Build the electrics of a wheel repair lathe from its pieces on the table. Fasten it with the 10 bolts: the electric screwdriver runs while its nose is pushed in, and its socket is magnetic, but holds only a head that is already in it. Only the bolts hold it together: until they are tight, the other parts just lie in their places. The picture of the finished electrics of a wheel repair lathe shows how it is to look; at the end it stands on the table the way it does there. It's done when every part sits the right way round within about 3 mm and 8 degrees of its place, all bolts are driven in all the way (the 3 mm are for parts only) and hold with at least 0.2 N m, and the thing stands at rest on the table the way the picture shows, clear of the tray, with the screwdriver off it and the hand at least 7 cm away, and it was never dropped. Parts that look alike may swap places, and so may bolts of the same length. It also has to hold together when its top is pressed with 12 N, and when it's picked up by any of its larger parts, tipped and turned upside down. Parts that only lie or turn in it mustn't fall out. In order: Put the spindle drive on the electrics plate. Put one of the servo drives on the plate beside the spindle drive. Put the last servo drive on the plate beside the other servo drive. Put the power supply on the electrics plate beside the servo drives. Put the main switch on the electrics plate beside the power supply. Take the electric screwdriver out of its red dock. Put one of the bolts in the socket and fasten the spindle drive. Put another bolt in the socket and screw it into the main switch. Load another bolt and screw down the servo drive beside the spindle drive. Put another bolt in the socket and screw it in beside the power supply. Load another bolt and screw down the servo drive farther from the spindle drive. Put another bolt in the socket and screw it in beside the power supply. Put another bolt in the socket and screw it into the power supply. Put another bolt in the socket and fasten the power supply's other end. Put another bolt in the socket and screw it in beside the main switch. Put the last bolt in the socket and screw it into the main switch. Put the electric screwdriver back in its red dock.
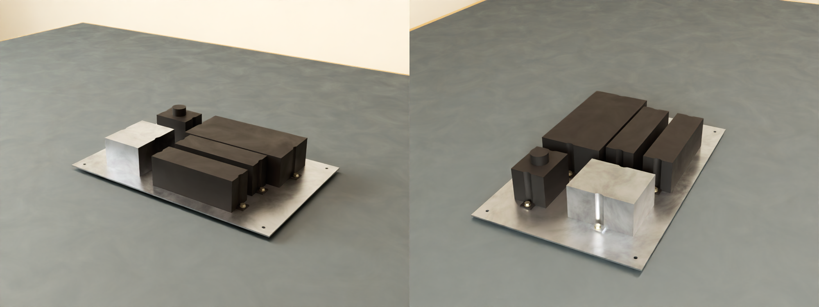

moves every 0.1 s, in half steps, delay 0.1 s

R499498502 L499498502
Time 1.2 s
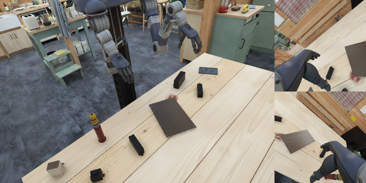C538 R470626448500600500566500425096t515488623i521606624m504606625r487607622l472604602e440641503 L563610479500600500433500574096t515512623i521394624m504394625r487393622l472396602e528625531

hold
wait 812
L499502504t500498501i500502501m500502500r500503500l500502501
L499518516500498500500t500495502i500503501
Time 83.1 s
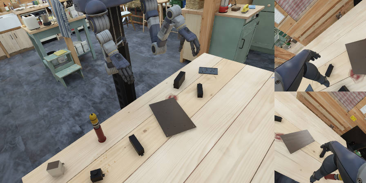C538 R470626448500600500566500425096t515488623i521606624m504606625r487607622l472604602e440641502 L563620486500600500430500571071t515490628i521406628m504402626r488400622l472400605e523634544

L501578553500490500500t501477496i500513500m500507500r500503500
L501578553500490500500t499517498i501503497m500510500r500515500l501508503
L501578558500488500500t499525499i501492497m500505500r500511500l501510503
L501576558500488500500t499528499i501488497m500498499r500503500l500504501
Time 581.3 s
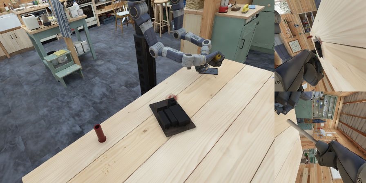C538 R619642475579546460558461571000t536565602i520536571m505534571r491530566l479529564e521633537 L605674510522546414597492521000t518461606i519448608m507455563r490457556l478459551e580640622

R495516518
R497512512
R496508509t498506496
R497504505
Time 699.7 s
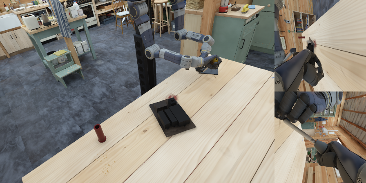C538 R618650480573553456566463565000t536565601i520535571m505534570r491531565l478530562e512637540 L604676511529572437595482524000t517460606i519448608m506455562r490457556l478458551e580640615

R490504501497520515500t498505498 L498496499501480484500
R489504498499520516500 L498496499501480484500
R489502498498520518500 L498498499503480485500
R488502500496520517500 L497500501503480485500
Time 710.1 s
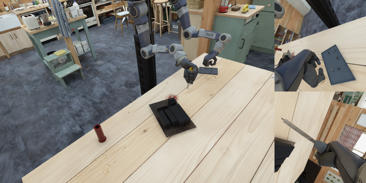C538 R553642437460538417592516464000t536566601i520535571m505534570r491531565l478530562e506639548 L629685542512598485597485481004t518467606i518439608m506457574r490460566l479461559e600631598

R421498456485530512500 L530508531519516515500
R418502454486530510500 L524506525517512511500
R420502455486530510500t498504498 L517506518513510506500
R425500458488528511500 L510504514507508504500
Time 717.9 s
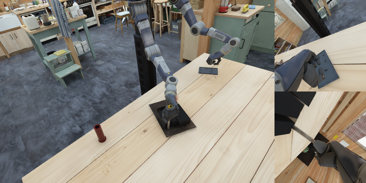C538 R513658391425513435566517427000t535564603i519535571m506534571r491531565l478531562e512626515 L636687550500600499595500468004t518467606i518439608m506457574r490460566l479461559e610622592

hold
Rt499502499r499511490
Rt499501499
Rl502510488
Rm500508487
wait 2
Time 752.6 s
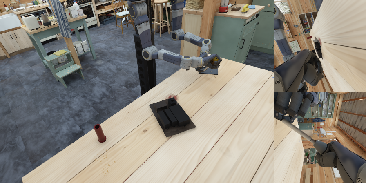C538 R619648481578548460560458568000t536563603i520535571m505534570r491531565l478530561e508636533 L604674510521552418598491520000t518461607i519449608m507455563r490457556l478458551e576640617

R499500504 L499494497529500503500
L500494500529500503500
Rm500509488 L500494500529500503500
R496502502499506504500l501510489 L498494499523494498500
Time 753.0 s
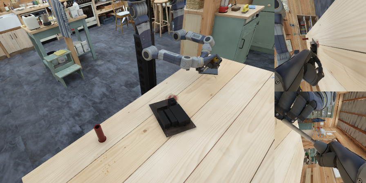C538 R619648481578548460560458568000t536563603i520535571m505534570r491531565l478531561e508636533 L604675511520569431598489517000t518461607i519449608m507455563r490457556l478458551e579639611

R493504500498512511500 L498496499511486490500
R491504499498518513500 L498496499504482486500
R488502500499520516500 L498494499503480485500
R490500501499520516500 L497496501503480485500
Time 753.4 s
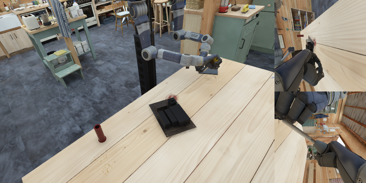C538 R618650479570553453570464562000t536563603i520535571m505534571r491531565l478531561e507637534 L605675511532571438595481526000t518460607i519449608m507455563r490457556l478458551e578639612

R490502501497520515500 L498498499501480484500
R490502501497520515500 L498500499501480484500
R490502501498520518500 L498498499501480484500
R490502501498520518500 L497498501501480484500
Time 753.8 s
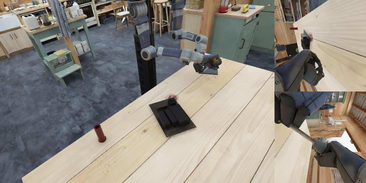C538 R615651478553561441583475550000t536563603i520535571m505534571r491531565l478531561e506638537 L605674511551567446586468541000t518461607i519449608m507455563r490457556l478458551e576640617

R490500501499520516500m501509487 L498498499502480482500
R489500502499520516500 L498498499503480485500
R489500502497518515500 L497498501502480487500
R491500503500514512500 L497498501500486488500t501484491
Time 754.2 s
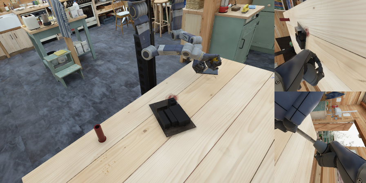C538 R613652477537565433592486537000t536563603i520535571m506534571r491531565l478531561e507638539 L605674511565561455574459553000t518460607i520450606m507455563r490457556l478458551e575640618

R493498503i501508485 L500500500t502481488i503515490
Lt502481487i503515489
Rm500508487
hold
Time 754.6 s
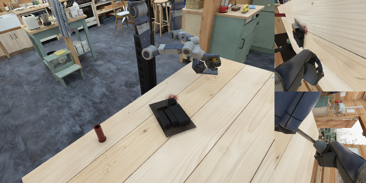C538 R612652476534565432593488535000t536563603i520535571m506534571r491531565l478531561e508638539 L605674511568559457572457554000t518459606i520450607m507455563r490457556l478458551e575640619

hold
L499498502
hold
Rm499508487
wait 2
R499496504 Lt502485490i503513490m500500501r500501501l501501501
Lt501494495i501503496m500500502r500502503l500500502
R498496506 Lt500504500i499492500m500501507r500501505l501503505
Ri501508484 Lt499508501i498489501m500501510r500502508l500502504
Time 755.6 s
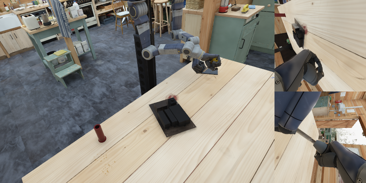C538 R612652476534565432593488535000t536563603i520535571m505534571r491531565l478531561e508638539 L605674511568559457572457554000t518459606i520450607m507455564r490458557l478458552e575640619

Rm500508487 Li498491502m500501509l500501503
Lt499506500i499495501m500500502r500501504l500500502
Rt498503498 Lt500502500m500500502r500500502
Rt498504498 Ll500500502
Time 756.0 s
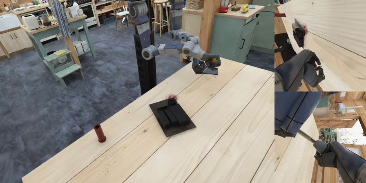C538 R612652477534566432593488535000t536563603i519535571m505534570r491531565l478531561e508638540 L605674511568559457572457554004t517467607i518440608m507457573r490460565l478460557e575640618

R498492499 Lt500499500
R501486496t498505497 Ll500500502
R501482491 Ll501501501
R499480487
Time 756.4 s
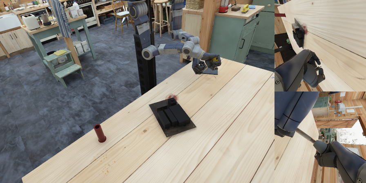C538 R612650476534566432593488535000t535564603i519535571m505534570r491531565l478531561e508637538 L605674511568559457572457554004t518467606i518439608m507457574r490460566l478461559e575640618

R498484492t498505497i502508484
R499490497t497505497m501508487
R499494502
Rt499502499
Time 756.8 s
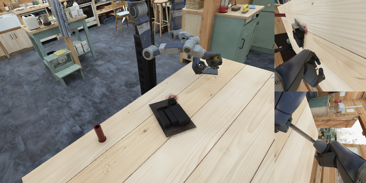C538 R612648474534566432593488535000t535564602i520535571m506534570r491531565l478531561e509637537 L605674511568559457572457554004t518466606i518439608m507457574r490460566l479461559e575640618

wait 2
Rt499502499
Rm500508486
hold
Rr498511491
hold
Rm499509487
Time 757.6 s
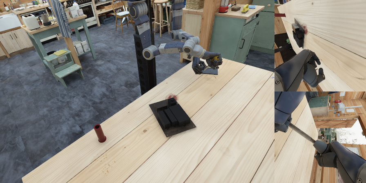C538 R612648474534566432593488535000t536563603i520535571m506534570r491531565l478531561e509637537 L605674511568559457572457554004t518466606i518439608m507457574r490460566l479461559e575640618

hold
hold
hold
Rr499511490
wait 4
Rr500511490
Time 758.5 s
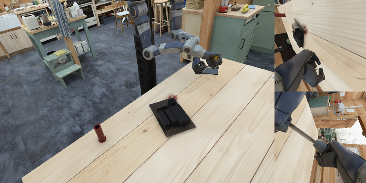C538 R612648474534566432593488535000t536563603i520535571m505534570r491531565l478531561e509637537 L605674511568559457572457554004t518466606i518439608m507457574r490460566l479461559e575640618

Rm500508487
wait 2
Ri501508485
hold
Rr499511490
hold
Rl501510490
Rt498503499
hold
Rt498504498
Rt499503498
hold
Rt499502499
Rl501510489
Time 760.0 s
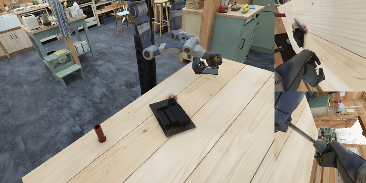C538 R612648474534566432593488535000t536563603i520535571m505534570r491531565l478531562e509637537 L605674511568559457572457554004t518466606i518439608m507457574r490460566l479461559e575640618

Rt498503499
Ri501508484
Rt498504498
Rt499503498
hold
Rt498503498m501509487
Rt498504498l501509489
hold
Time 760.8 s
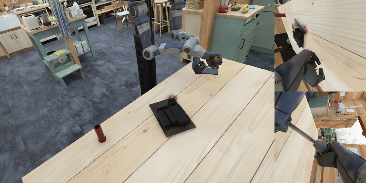C538 R612648474534566432593488535000t535563603i519535571m506534570r491531565l478531562e509637537 L605674511568559457572457554004t518466606i518439608m507457574r490460566l479461559e575640618

hold
Rt498505497
Rm500508487
hold
Rt497505497
Rt497506497i502508484
Rm499509487
Rt499502499r498511490
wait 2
Rt499502499
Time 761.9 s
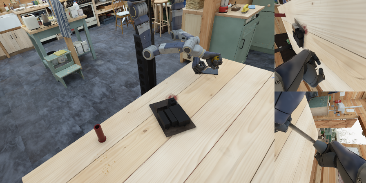C538 R612648474534566432593488535000t536563603i520535571m505534570r491531565l478531562e509637537 L605674511568559457572457554004t518466606i518439608m507457574r490460566l479461559e575640618

hold
Rr499511490
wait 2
R496488495m500509487l501510489 L499498509499498502500i500501499
R493468478r500511490 L497492522498494503500t500497498i500504498m500500498r500500498l500499499
R482458469500506500500 L499492528496486507500t500495498i501505498m500500497r500500497l501500497
R466470475493518503500 L503498521494476513500m500500497l501500497
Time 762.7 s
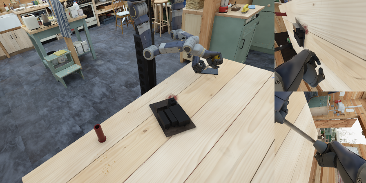C538 R611643470533565432594488533000t536563603i520535571m505534570r491531565l478531562e510636535 L605673514568561460570460559000t518464605i519442606m507457573r490460565l479461558e574640622

R451488487491528506500 L506500513492470516500t500502502i500498502m499500502r500500501l500500502
R443494492490532508500 L508500510490468515500t500504502m499500502l500500502
R439496491489534510500r499511489 L510502511490466515500
R432498491487536508500 L510504514492466516500m500499501l500500501
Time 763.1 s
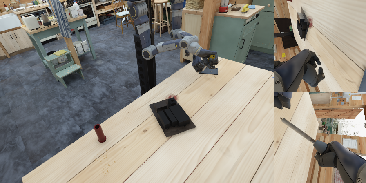C538 R598641466512560421599495512000t536563603i520535571m505534570r491531565l478531561e507638541 L607674517569567472558472577002t518466606i519440608m506457574r490460566l479461559e573641624

R430500495487536508500 L512504515492468516500
R430500495489536510500l502510488 L513504516491468518500
R431500496489534510500 L517504518489468517500
R431500496487534508500 L518504516490468515500
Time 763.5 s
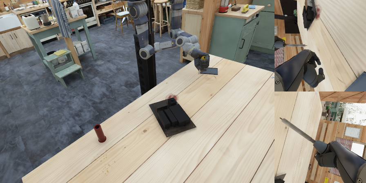C538 R582641464487553416599501486000t536563603i520535571m505534570r491531564l478530561e502640548 L610676521565574484540484590003t518466606i519440608m506456574r490460566l479461560e573640626

R430500495487536508500r499511490 L518504516492468516500
R432500491489536510500m500509487 L518506516492468516500
R433502490490536508500l501510489 L518506516492468516500
R431502488488536507500 L518506516492468516500
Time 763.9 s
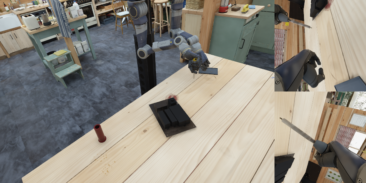C538 R566641462462543418591504460000t536563603i520535571m505534570r491531564l478530561e498640551 L614677524558581494518494598003t518466606i519440608m506456574r490460566l479461560e572640627

R431500488487534508500 L518506519490466515500
R433498490489534510500i501508484 L518504519490466515500
R432498491489536510500 L518504516492468516500
R431498488488536507500 L518504516492468516500
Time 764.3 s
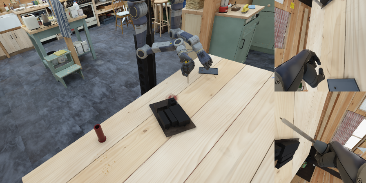C538 R552641460442534426580505440000t536563603i520535571m505534570r491531564l478530561e497640552 L617679528549587501496501600003t518466606i519440608m506456574r490460566l479461560e572640628

R429498487488534507500 L520506518492468516500
R429498487490534508500 L517506518490468515500
R431500488488536507500 L517506518490468515500
R433500490487536508500 L517506518492468516500
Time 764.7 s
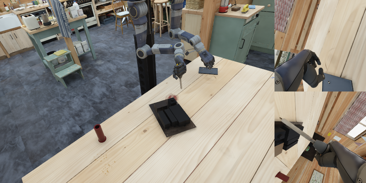C538 R534641457420523444558502418000t536563603i520535571m505534570r491531564l478530561e498640551 L622681532536593506469506595003t518466606i519440608m506456574r490460566l479461560e572640628

R433500490489534510500 L518506519492468516500
R431498488488534507500r498511490 L518506519492468516500
R434498488490532505500i501508485l501510490 L517506521492468516500
R443500489491528506500 L517504521490466515500
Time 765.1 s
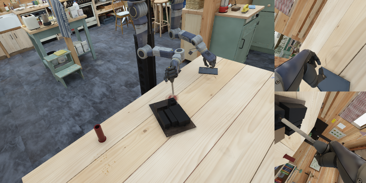C538 R519641455407513465535497407000t536563603i520535571m505534570r491531564l478531561e500640550 L625683536522597507446506584003t518466606i519440608m506456574r490460566l479461560e572640627

R454500494492522505500 L518504519490466515500
R466500497494516501500r499511490 L518506519491468518500
R477500499497510501500 L517506518492470516500
R486498500497506501500 L514504519492474512500
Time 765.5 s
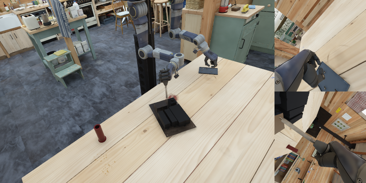C538 R511641454403509476523493403000t536563603i519535571m505534570r491531565l478531561e501640548 L629684540508600504426504567003t518466606i519440608m506456574r490460566l479461560e572640627

R490498501497504501500 L512504515495480508500
R493498500498504499500 L508502513497486508500
R494498501 L505500508498490506500
L503500507498494503500
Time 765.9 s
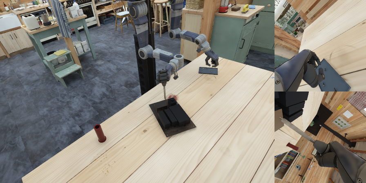C538 R509641454403508479520492402000t536563603i519535571m505534570r491531565l478531561e501640547 L630685542502600501418501558003t518466606i519440608m506456574r490460566l479461560e572640626

L501502506499496502500
hold
L499498502499498502500
hold
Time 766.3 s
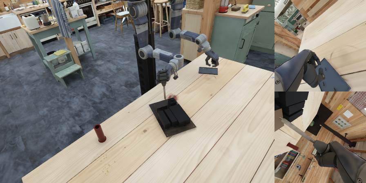C538 R509641454403508479520492402000t536563603i519535571m505534570r491531565l478531561e501640548 L631685542500600500417500556003t518466606i519440608m506456574r490460566l479461560e572640626

hold
Rr500511490
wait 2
Rr499511490
hold
Ri502508485
L501500503
hold
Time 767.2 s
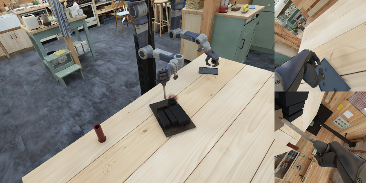C538 R509641454403508479521492402000t536563603i520535571m505534570r491531565l478531561e501640548 L631685542500600500417500556003t518466606i519440608m506456574r490460566l479461560e571640626

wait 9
Ri501508485r498511490
hold
hold
Rl501509489
